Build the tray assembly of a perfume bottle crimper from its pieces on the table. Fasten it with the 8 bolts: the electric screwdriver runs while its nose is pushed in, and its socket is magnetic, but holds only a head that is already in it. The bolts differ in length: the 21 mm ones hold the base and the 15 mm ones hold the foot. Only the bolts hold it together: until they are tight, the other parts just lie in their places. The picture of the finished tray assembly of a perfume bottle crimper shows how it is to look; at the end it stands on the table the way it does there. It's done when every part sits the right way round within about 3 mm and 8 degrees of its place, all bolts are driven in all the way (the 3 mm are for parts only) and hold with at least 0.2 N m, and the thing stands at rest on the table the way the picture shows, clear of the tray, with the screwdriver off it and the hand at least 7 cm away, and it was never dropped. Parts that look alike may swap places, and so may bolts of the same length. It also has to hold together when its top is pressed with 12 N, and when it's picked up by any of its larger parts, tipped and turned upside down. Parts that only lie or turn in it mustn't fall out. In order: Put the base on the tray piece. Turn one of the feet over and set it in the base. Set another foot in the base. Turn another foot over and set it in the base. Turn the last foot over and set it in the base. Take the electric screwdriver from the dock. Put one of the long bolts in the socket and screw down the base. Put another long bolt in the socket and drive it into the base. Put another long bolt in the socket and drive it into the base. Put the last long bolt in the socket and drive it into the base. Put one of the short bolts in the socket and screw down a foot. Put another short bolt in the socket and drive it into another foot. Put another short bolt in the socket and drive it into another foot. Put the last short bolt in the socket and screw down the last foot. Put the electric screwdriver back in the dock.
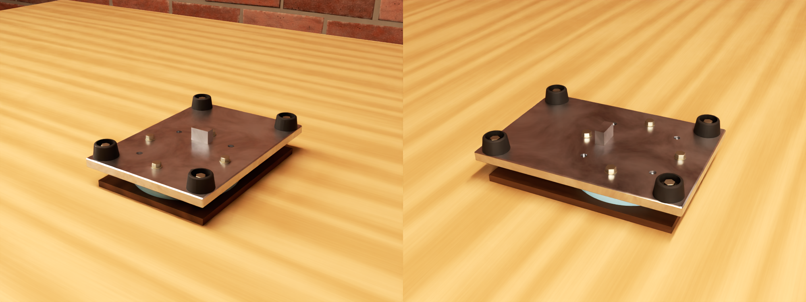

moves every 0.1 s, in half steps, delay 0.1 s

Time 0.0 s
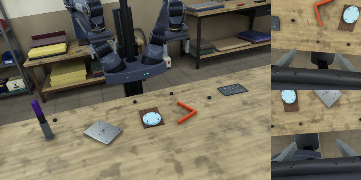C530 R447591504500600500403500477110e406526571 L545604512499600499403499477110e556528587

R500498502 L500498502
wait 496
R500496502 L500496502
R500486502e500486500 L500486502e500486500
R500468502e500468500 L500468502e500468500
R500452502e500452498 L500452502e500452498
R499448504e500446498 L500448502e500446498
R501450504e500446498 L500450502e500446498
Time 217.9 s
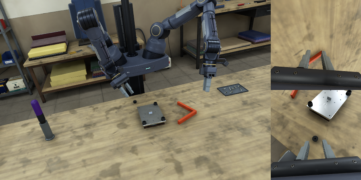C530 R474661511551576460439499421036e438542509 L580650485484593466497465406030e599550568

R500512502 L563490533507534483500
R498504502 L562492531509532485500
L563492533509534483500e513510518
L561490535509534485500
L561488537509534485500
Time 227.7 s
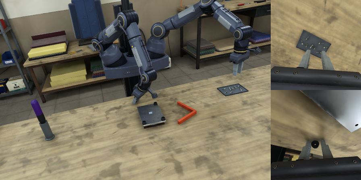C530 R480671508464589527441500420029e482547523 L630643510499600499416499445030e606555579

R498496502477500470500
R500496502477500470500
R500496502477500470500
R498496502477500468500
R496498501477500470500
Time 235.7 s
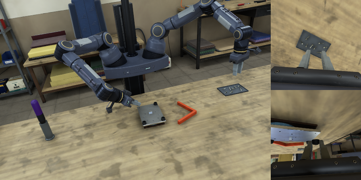C530 R486659484563565542444500583020e399578502 L630643510500600499416499445030e606555579

hold
hold
hold
hold
hold
hold
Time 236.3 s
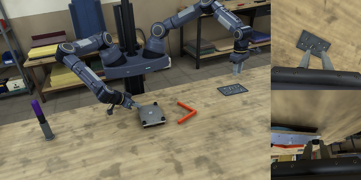C530 R486661484563565542444500583020e399581502 L630643510499600499416499445030e606555579

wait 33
R500500502
R500502502
R499504504
R499506504
R499508506
R499506504
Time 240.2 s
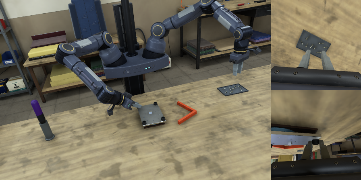C530 R486662484563565543444500583020e400581502 L630643510500600499416499445030e606555579

R499504504
R498504502500502500515
R498502502500502500511
R498500502500500500500
hold
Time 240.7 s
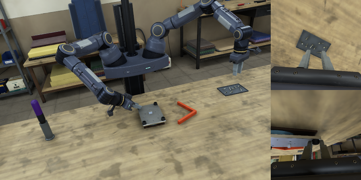C530 R486663484563565542445500583028e399582502 L630643510500600499416499445030e606555579

R500498502
hold
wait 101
R498496502
R496490499
R490480496
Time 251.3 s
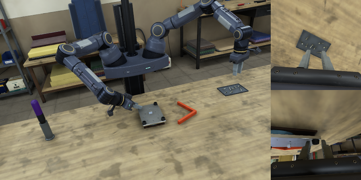C530 R486663485563565542445500583031e399581502 L630643510499600499416499445030e606555579

R479470492496498499500
R466462488490494500526
R454458484483488503500
R442458482479484505500
R432458480475480506500e477456527
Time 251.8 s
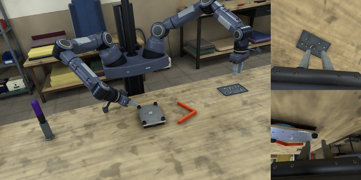C530 R479655482561569540441505581031e396574505 L630643510500600499416499445030e606555579

R426460481473478505500
R420458480472478507500
R423460479474476508500
R424462479474476508500
R423462477474474510500e483468528
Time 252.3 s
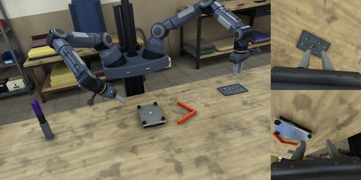C530 R458644475548582532424520562057e389560514 L630643510500600499416499445030e606555579

R423460479476474510500
R425460477476474510500
R425458477476472510500
R427460477478472512500
R427460477480472513500
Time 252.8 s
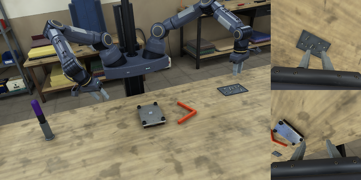C530 R438633468533592522410524536057e386551522 L630643510500600499416499445030e606555579

R425458477480472513500e492482521
R426460479482472513500
R426462481482472513500
R424460479483470515500
R425460477483470515500
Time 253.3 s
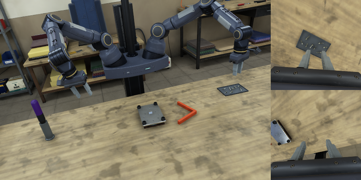C530 R420624462519597512402518510057e385546527 L630643510500600499416499445030e606555579

R423460477485470516500
R421460476487472516500e494496509
R421462476489476514500
R419468476490480510500
R415474477495488507500
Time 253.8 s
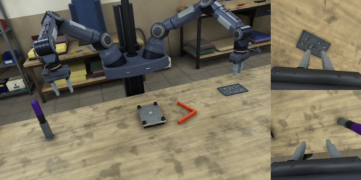C530 R400613455504600502402504483057e384544531 L630643510500600499416499445030e606555579

R415480475497494506500
R412482471
R414486471
R421490476
R438492483
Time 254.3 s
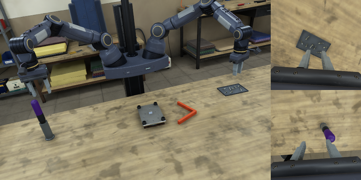C530 R376608447500600499403500476057e383549527 L630643510500600499416499445030e606555579

R455492490
R474496496
R490498500
R498498502
hold
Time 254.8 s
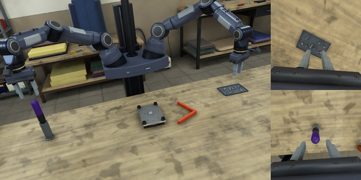C530 R366607445500600499403500476057e384554522 L630643510500600499416499445030e606555579

hold
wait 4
R500500502500500500503
R499504504e494508501
R499512506
R502524511
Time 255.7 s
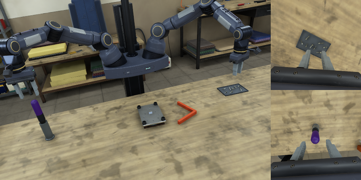C530 R366608445500600499403500476057e383555522 L630643510500600499416499445030e606555579

R504534511500500500497
R502544511
R499552508
R499554504
R499554504498500500505
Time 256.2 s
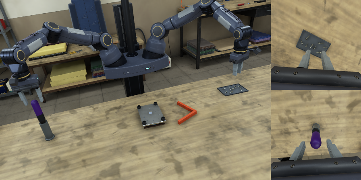C530 R366620446500600499403500477054e379557525 L630643510500600499416499445030e606555579

R500556502
R500556502
R500546502
R500536502
R498522502e495520495
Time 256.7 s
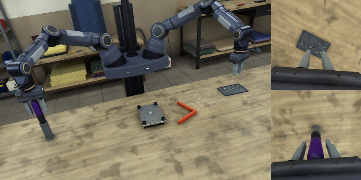C530 R366633447500600499403500477055e377560524 L629643510500600499416499445030e606555579

R498512500
R500506500
hold
hold
R502506502502500500460
R502506502502500500460
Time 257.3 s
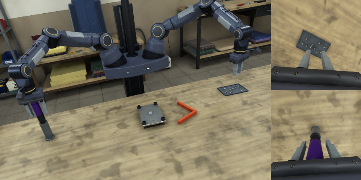C530 R366635446500600498403499477055e377563524 L630643510500600499416499445030e606555579

R502506502500500498460
hold
R499506504500500500461
hold
hold
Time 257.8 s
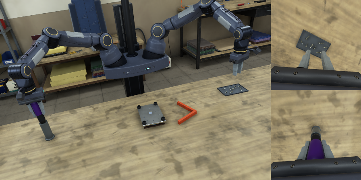C530 R366635446500600498403500477032e377563524 L630643510500600499416499445030e606555579

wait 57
R499504504 L498500502500500500480
R497498504 L498502502500504500500
R497486504 L495504503500512500500
R497468504 L493506505500520500500
R500444502 L491508507498528500500
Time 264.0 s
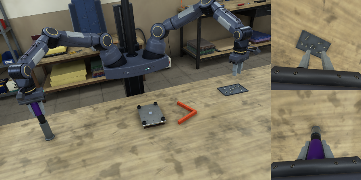C530 R366634446500600499403500477032e377562524 L629644510499600499413499450028e606556579

R502426500 L488512508498534500500
R500416498 L488516508500538500500e509512506
R498412502 L487516506500538500500
R501414504 L487516506500536500500
R509416508 L487516506500538500500
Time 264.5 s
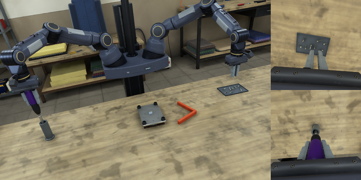C530 R366617446500600499403500477032e380556524 L626647512499600499403499477010e608557581

R523430508e514480502 L488514508500538500500
R545450508 L488514508500538500500
R567468511 L486514508500538500500
R585482515 L486514508500538500500
R594492518 L486516508500540500500
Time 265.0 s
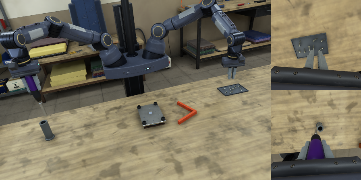C530 R374601448500600499403499477032e384548527 L623651513499600500401499512010e609559582

R596496519 L488514508500538500500e509516508
R600494519 L486514508500538502500
R598488519e516482503 L488514508500538500500
R600488519 L486514508500538500500
R599490517 L486512508500538500500
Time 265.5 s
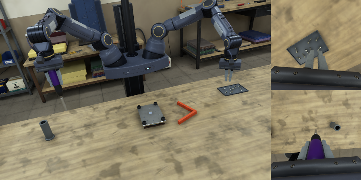C530 R400600452499600499403499477032e388540530 L620656515499600500411499546010e610561584

R597490515 L486514508500538500500
R597490515 L486518508500536500500
R595492516 L489520506500530500500
R596494519e526498480 L491524505500522500500
R598494521 L495526503500514500500
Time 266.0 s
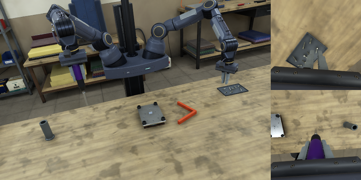C530 R426598456500600499403499477032e395536528 L617660516499600501431498573010e611564584

R602492520 L497524504500508500500
R601492517 L500516502
R599494515 L498508502
R595494514e544510467
R595490516
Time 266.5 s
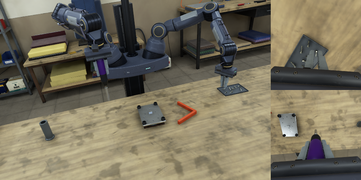C530 R453597460499600499403499477032e405536522 L617666517499600501437498577010e612567583

R592490518
R591492516
R591492516
R592492518e562514472
R590490518
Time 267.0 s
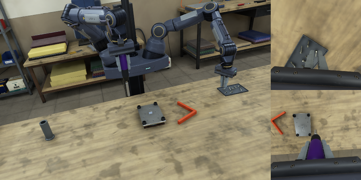C530 R481596464499600500403499477032e422538513 L617666517499600501437498577010e612567583

R582494516
R563496513
R541496509
R523496508
R510496504
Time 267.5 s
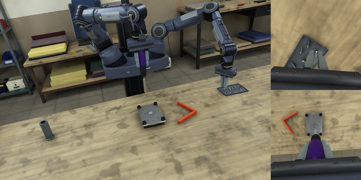C530 R498595468499600500403499476032e433540511 L617666517499600501437498577010e612567583

hold
hold
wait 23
L500500502
L501502504
L503506507
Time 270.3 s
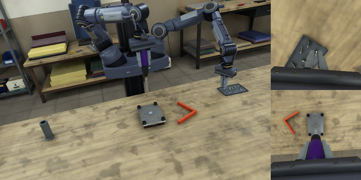C530 R499595468499600500403499477032e434540511 L617666517499600501437498577010e612567584

L503506509e505512507
L503504509
L503504509
L503506507
L505508509
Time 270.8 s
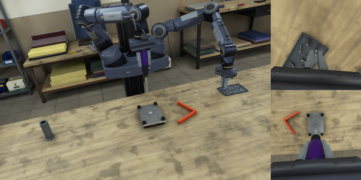C530 R499595468499600500403499477032e434540511 L618668518499600501437498577010e613569585

L505508509
L505506509
L503506507
L501508506
L499510504
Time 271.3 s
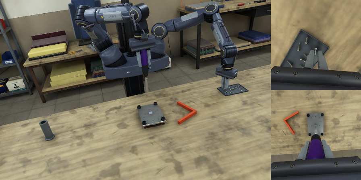C530 R499595468499600500403499477032e434540511 L620670520499600501437498577010e613570586

L500510502
L500510500
L500508500
L498498502
hold
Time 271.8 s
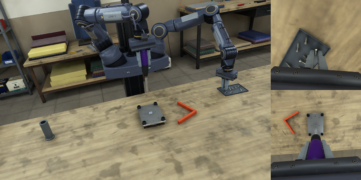C530 R499595468499600500403499477032e434540511 L620673520499600501437498577010e614571585

hold
hold
hold
hold
L498498502500500500490
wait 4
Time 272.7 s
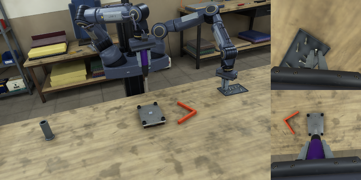C530 R499595468499600500403499477032e434540511 L620673520498600501437498577004e614571585

hold
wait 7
L498496500
L498490500
L494480499498500502500
L485472495497502506500
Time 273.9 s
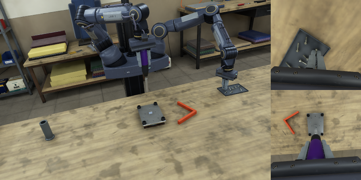C530 R500595468499600500403499477032e434540511 L620672520498600501437498577003e614571585

L469468491496504511500
L450472485495506519500
L436476483494508525500
L428480480493510531500e507526507
L423480477490512533500
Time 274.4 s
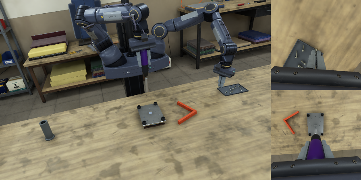C530 R499595468499600500403499477032e434540511 L608665516482598497441492581003e614571588

L423478477488510532500
L419476478488510534500
L419478476486510534500e510544504
L421480474486510534500
L421480474486510534500
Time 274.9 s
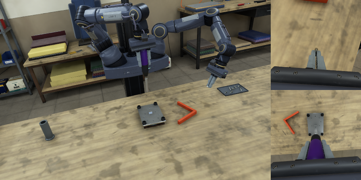C530 R499595468499600500403499476032e434540511 L590660510456589491452485586003e616577589

L423482477486508532500
L421482474484508532500
R501496504 L423482475484508532500e499564492
R509496510e508502499 L421478474484508534500
R517498517 L423478475484506534500
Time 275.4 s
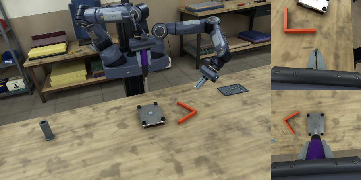C530 R500595468499600500403499477032e434539510 L569656503430570485464484592003e616591587

R530498525 L423478477482506531500
R545494534 L423474477482506531500
R557498544 L423474477482506531500
R563500547 L423474477482504531500
R569500548 L421474476480504533500
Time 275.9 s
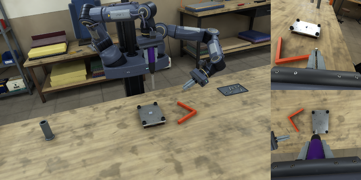C530 R512595476499600500403499477032e444539512 L546649495411541481475490596003e613611582

R564500543e551510501 L431478478483502530500
R558500542 L434480481485502528500
R545498536 L444482484486502522500
R528496525 L461488489489500514500
R515496519 L477492494494500509500
